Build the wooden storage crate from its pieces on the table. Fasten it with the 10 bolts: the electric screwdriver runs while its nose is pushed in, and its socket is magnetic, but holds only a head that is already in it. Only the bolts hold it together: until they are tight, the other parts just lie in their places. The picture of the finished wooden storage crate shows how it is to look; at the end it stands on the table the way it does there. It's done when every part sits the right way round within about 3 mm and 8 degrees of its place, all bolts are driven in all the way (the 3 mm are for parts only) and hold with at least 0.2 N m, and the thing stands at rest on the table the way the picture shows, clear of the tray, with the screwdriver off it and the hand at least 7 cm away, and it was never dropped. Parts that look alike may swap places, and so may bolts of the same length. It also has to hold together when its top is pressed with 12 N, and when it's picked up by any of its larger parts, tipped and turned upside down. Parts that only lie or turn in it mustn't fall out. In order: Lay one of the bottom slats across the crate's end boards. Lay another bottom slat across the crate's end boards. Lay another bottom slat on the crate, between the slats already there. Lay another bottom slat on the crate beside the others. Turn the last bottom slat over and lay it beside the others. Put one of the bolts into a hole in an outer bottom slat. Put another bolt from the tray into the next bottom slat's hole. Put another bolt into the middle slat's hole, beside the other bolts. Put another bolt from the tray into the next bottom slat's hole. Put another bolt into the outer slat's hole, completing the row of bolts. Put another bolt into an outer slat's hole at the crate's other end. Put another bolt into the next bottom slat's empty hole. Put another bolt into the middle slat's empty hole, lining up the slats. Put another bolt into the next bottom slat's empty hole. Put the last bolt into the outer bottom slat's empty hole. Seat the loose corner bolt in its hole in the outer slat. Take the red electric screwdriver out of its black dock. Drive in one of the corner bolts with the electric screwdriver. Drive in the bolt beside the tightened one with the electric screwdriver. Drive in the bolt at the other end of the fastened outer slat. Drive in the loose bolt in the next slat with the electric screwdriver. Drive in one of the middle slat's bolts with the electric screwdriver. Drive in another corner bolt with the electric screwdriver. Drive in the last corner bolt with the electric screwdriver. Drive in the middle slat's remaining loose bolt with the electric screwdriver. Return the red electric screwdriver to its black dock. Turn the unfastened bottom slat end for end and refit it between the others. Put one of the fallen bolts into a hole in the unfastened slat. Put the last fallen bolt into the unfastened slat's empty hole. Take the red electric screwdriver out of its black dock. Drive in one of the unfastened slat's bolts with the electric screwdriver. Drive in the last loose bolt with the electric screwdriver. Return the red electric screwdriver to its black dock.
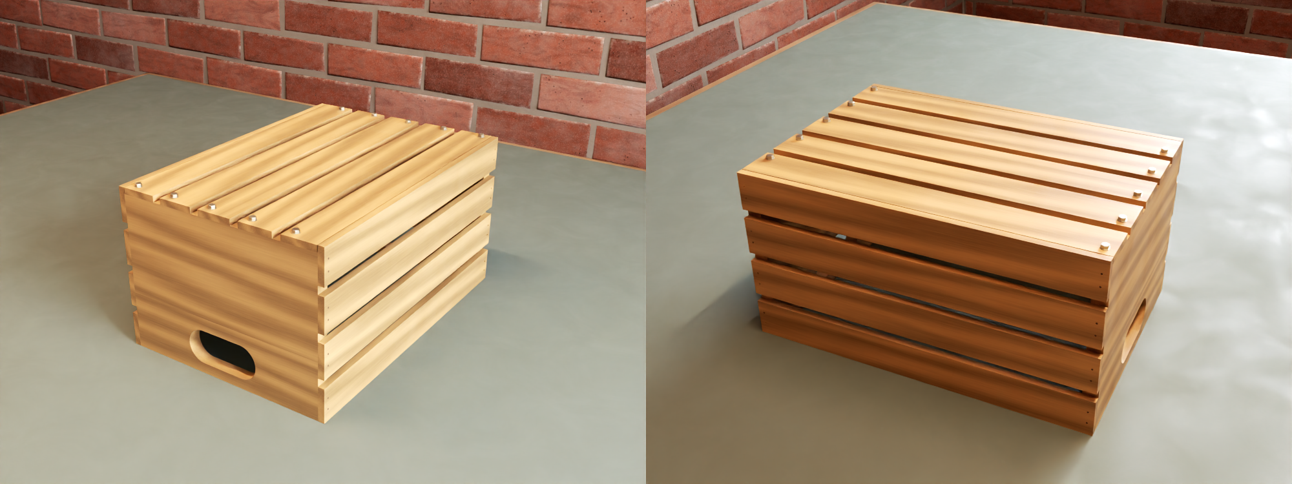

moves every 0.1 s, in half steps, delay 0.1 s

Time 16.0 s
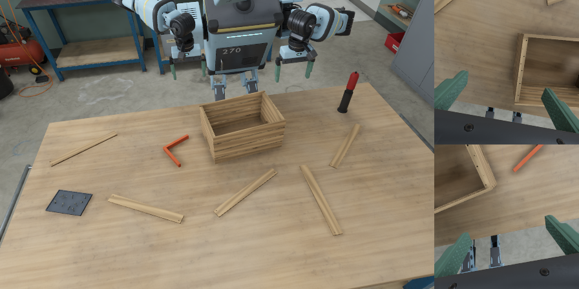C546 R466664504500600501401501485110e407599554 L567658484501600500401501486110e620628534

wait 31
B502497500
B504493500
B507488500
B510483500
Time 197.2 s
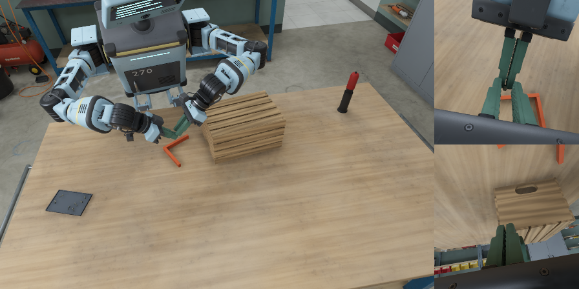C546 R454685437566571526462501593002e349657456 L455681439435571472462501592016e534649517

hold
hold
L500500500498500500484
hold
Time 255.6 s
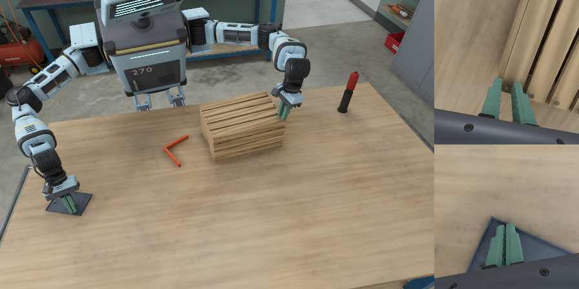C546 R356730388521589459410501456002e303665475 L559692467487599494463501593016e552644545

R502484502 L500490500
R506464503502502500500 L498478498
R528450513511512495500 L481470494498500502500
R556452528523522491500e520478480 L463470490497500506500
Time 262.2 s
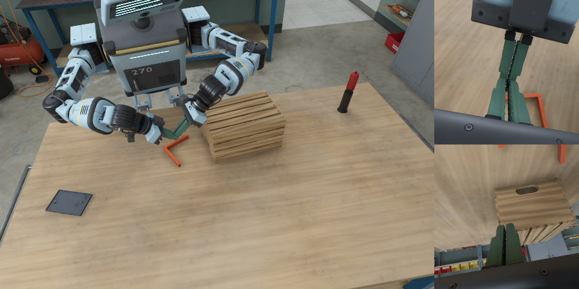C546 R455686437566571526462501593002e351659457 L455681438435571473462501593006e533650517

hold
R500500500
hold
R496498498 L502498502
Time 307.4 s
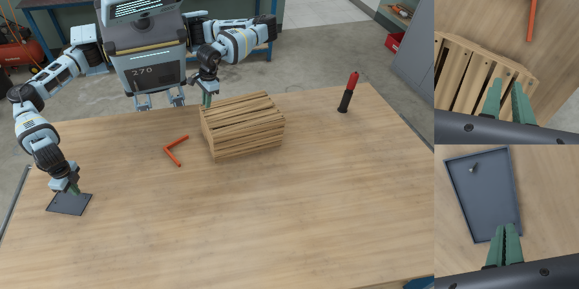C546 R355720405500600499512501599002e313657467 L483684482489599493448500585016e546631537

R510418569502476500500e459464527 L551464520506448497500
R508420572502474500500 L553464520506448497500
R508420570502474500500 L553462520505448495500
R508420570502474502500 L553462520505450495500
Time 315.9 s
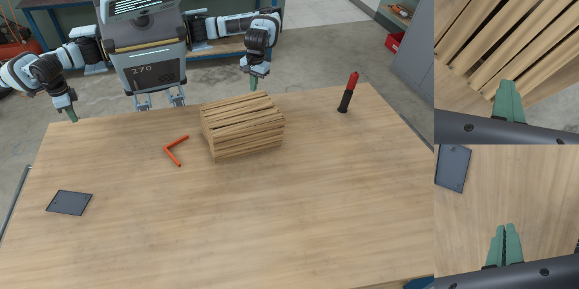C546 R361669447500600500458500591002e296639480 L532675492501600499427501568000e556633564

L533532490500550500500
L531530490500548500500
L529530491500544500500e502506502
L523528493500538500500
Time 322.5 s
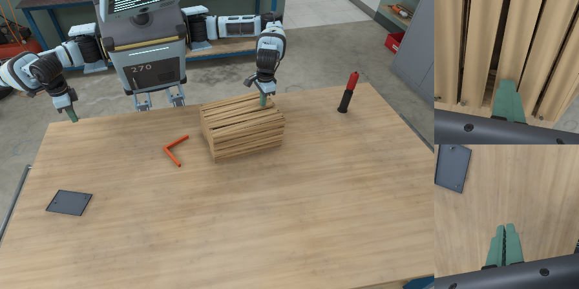C546 R361669447500600500458500591002e296638481 L542692489500600500471501596000e557640564

L500500500
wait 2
L500502500
hold
L500504500
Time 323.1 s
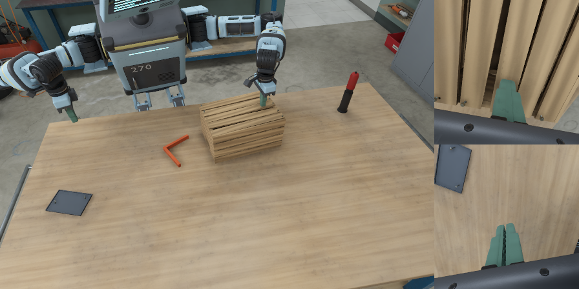C546 R361669447500600500458500591002e296638481 L542693489500600499471501596000e557640564

hold
hold
hold
hold
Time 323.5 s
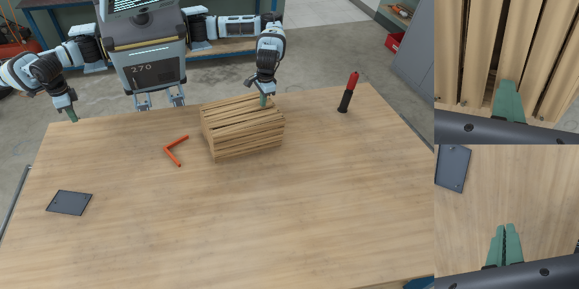C546 R361669447500600500458500591002e296638481 L542693489501600499471501596000e557640564

L500504498
L502504496
L501504494
L501504494
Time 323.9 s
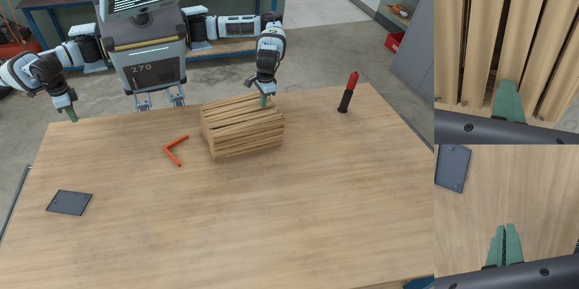C546 R361669448500600500458500591002e296638481 L542693488501600500471501596000e557640564

L501504494
hold
L502504496
hold
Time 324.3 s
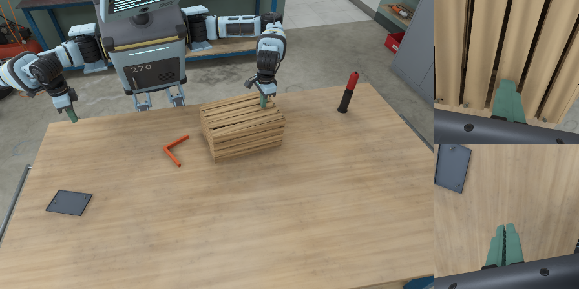C546 R361669447500600500458500591002e296638481 L542693488500600500471500596000e557640563

hold
L500502500
hold
hold
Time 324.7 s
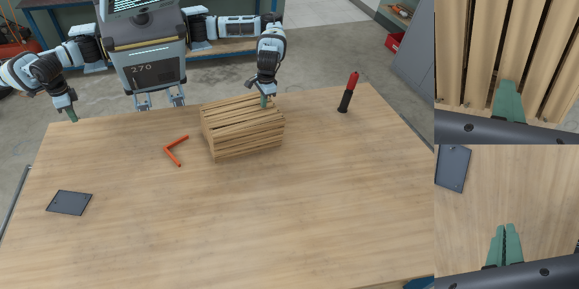C546 R361669447500600500458500591002e296638481 L542693487500600499471501596000e557640563

hold
Le501574494
L500500500
L500494502
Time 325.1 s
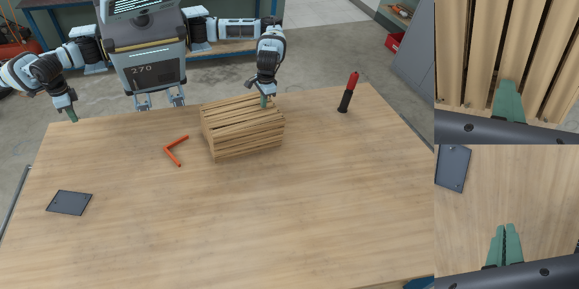C546 R361669448500600500458500591002e296639480 L542693487501600499472501596000e557644562

L502488498
L500484500
L498484500
L500486500
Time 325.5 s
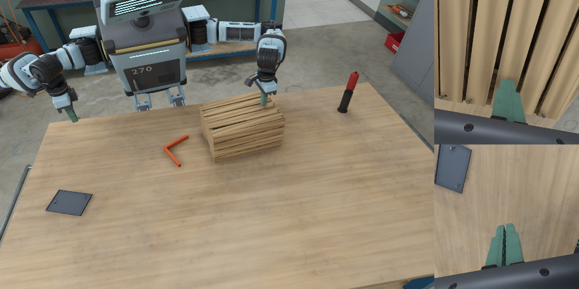C546 R361669447500600500458500591002e296640480 L542691487500600499471501596000e557649562

L502490498
hold
hold
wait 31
L502496496
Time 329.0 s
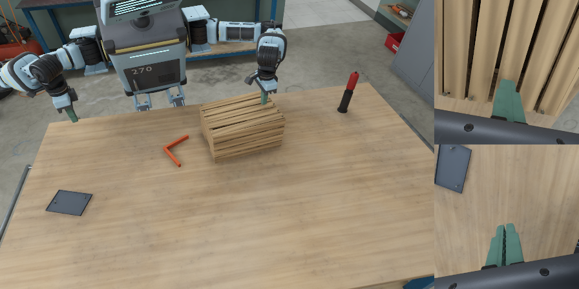C546 R361669447500600500458500591002e296640480 L542689487500600500471501596000e557648561

L504488483
L511484460
L520488433
L523492425
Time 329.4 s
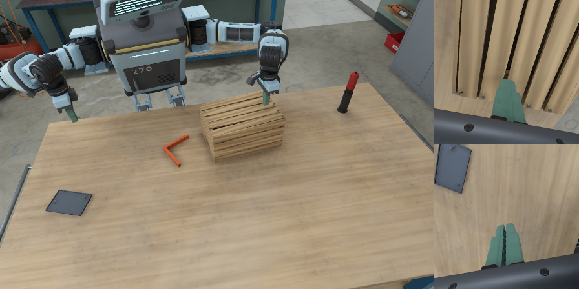C546 R361669448500600500458500591002e296640480 L544686481500600499471501596000e556647557

L517498436
L511504456498500498500
L507514477
L503518492
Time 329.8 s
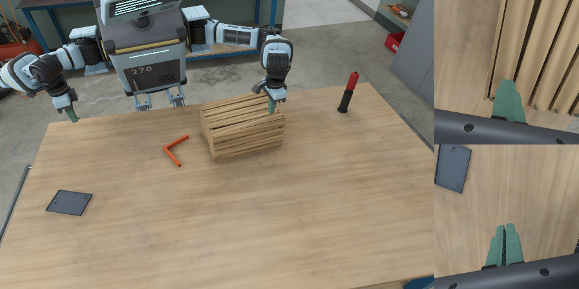C546 R361669447500600500458500591002e296640480 L548687469501600499471501596000e552647544

hold
hold
hold
hold
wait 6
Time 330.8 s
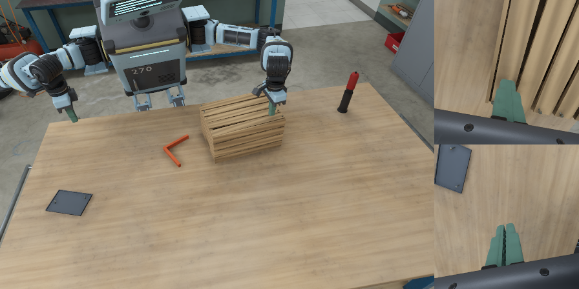C546 R361669447500600500458500591002e296640480 L548688468501600499471501596000e552648544

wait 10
L500506500
L500518500e500500502
L500524500
L500518500
L500510500
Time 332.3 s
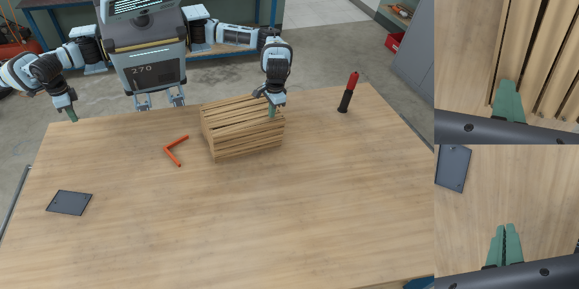C546 R361669447500600500458500591002e296639480 L548691468501600499471501596000e552648544

hold
hold
L500500500
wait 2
L500502500
L500504500
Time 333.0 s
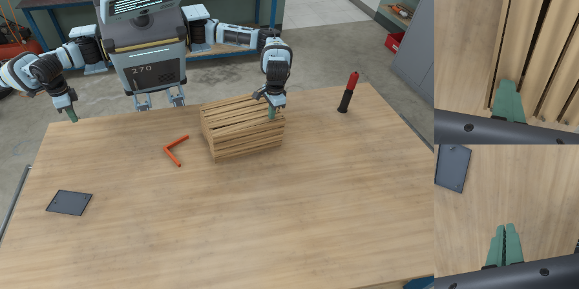C546 R361669447500600500458500591002e296639480 L548693468501600499471501596000e552649544

L500504500
L500506500
hold
hold
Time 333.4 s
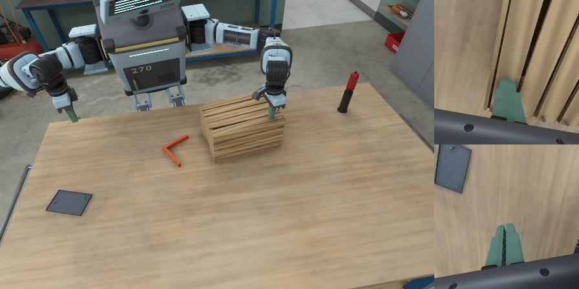C546 R361669448500600500458500591002e296639480 L548693468501600499471501596000e552649544

L500504498
hold
L502504496
hold
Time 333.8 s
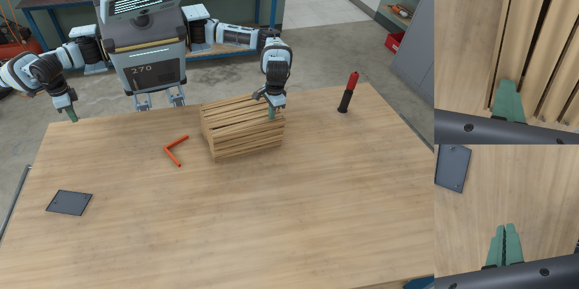C546 R361669448500600500458500591002e296639480 L548693468501600499471501596000e552649544

L502504496
hold
L500506498
L502504498
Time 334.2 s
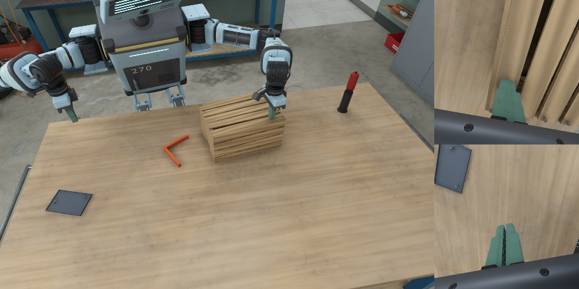C546 R361669447500600500458500591002e296639480 L548693467501600499471501596000e551649544

hold
hold
hold
hold
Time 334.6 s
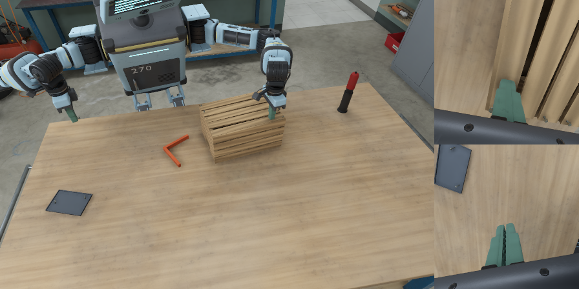C546 R361669448500600500458500591002e296639480 L548693467501600499471501596000e551649543

hold
hold
L500502498
L500498498
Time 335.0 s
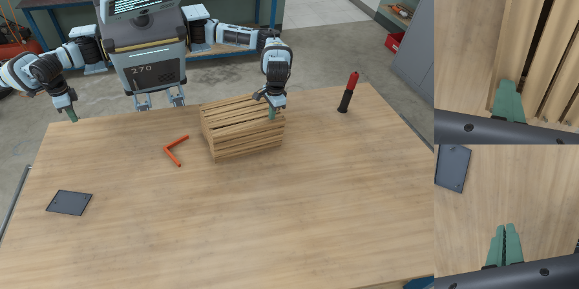C546 R361669448500600500458500591002e296639480 L548693467501600499471501596000e551649543

L500492498
L500486500
L500484500
L500486500
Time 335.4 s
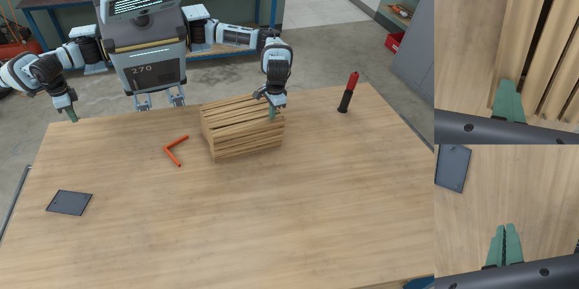C546 R361669447500600500458500591002e296639480 L548691467501600499471501596000e551649543

L500488500
hold
hold
hold
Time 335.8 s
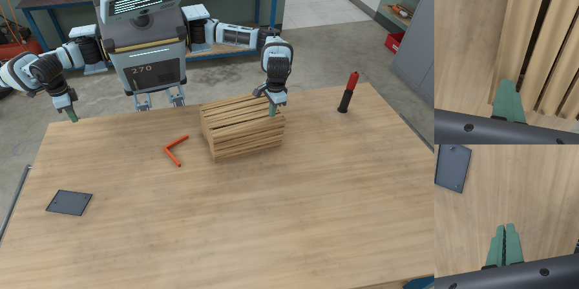C546 R361669447500600500458500591002e296639480 L548689467501600499471501596000e551648543

hold
hold
hold
hold
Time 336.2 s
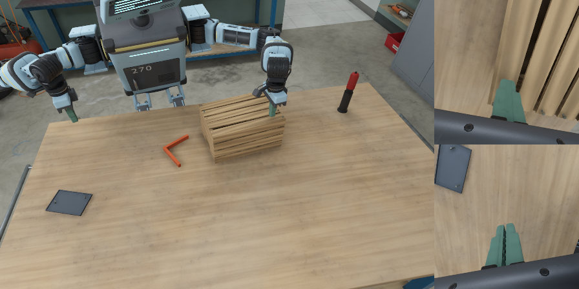C546 R361669447500600500458500591002e296639480 L548689467501600499471501596000e551648543

hold
hold
hold
hold
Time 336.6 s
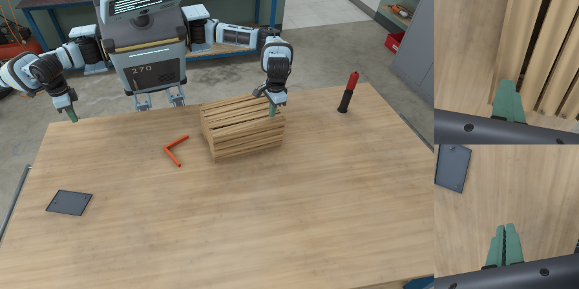C546 R361669447500600500458500591002e296639480 L548689467501600499471501596000e551648543

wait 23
L492494499
L478486499
L453486497
L427492494
L411496492
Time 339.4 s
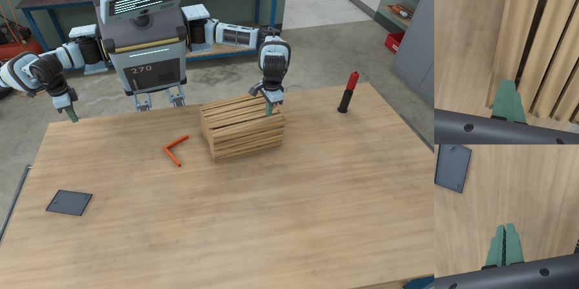C546 R361669447500600500458500591002e296639480 L543687467501600499471501596000e551647542

L405498493e487496473
L403498495
L403496495
L403498495
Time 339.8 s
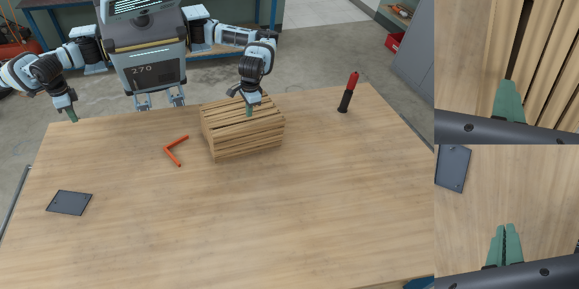C546 R361669447500600500458500591002e296639480 L522686465501600499471502596000e548647536

L405500493502500502500
L419500493
L437502497e481494472
L460508501
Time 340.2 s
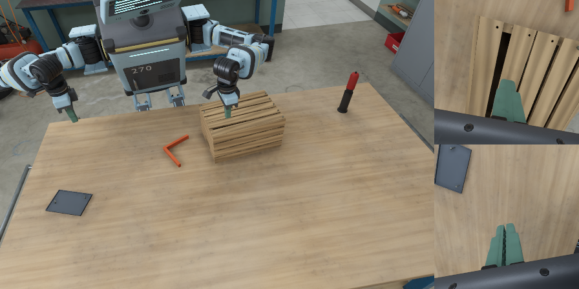C546 R361669447500600500458500591002e296639480 L504686464501600500471501596000e542648527

L480516500
L494516499
hold
hold
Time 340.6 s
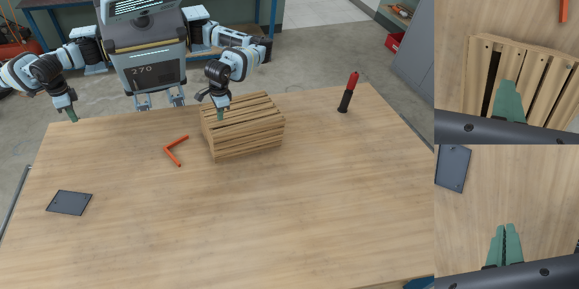C546 R361669447500600500458500591002e296639480 L496689464501600500471500596000e540648525

L500500500
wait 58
L496500498
L481500494
L469500490
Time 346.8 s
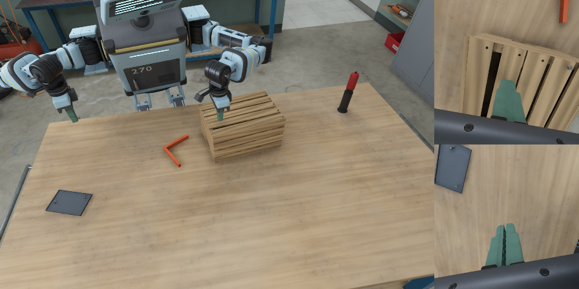C546 R361669447500600500458500591002e296639480 L496689464500600500471500596000e540648525

L460502489
L458502489
L456500487
L458502489
